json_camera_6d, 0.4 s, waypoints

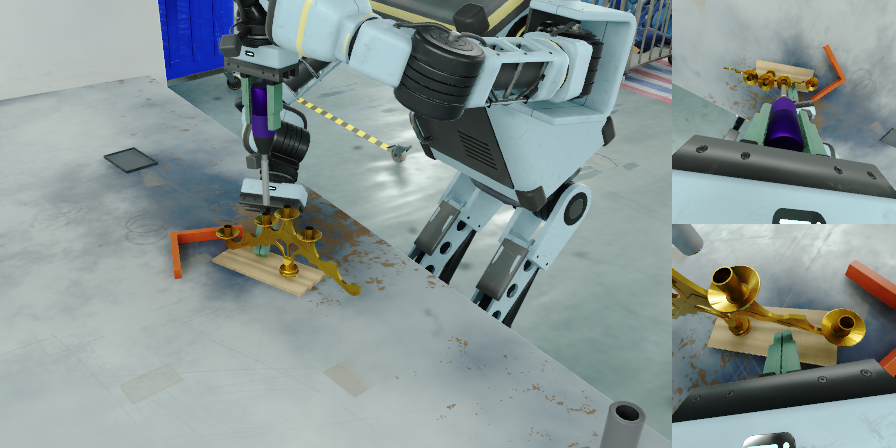R -131 44 1290, -19 94 -27, -97 -13 22, 0. L -114 -165 1141, -2 88 47, -80 -29 53, 36. Base. Camera 1442, 1 -88 -48
{"right": {"position": [-0.131, 0.044, 1.290], "rotation": [-0.173, -0.307, -0.936, -0.967, -0.128, 0.220], "gripper": 0.000}, "left": {"position": [-0.114, -0.165, 1.141], "rotation": [-0.604, 0.364, -0.709, -0.797, -0.294, 0.528], "gripper": 0.036}, "base": [0.000, 0.000, 0.000]}

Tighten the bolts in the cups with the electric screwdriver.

{"right": {"position": [-0.131, 0.050, 1.294], "rotation": [-0.178, -0.292, -0.940, -0.966, -0.128, 0.223], "gripper": 0.005}, "left": {"position": [-0.115, -0.165, 1.140], "rotation": [-0.605, 0.363, -0.709, -0.796, -0.295, 0.528], "gripper": 0.000}, "base": [0.000, 0.000, 0.000]}
